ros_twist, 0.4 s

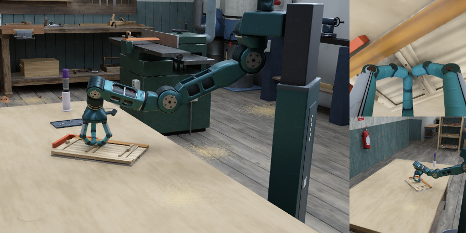R 564 314 18, -3 7 -100, -65 75 7, 7, tips 0 -9 136, 15 9 136, -7 4 136. Base. Camera -458 1704 593, 43 -87 -26, -89 -45 3

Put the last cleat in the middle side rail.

twist: {linear: {x: -0.001, y: -0.001, z: 0.002}, angular: {x: 0.00, y: 0.00, z: 0.00}}
gripper: {position: 0.021}
thumb: {thumb_x: 0.000, thumb_y: -0.031, thumb_z: 0.003}
index: {index_x: 0.011, index_y: 0.006, index_z: 0.002}
middle: {middle_x: -0.027, middle_y: 0.017, middle_z: 0.002}
cmd_vel: {linear: {x: 0.000, y: 0.000}, angular: {z: 0.000}}
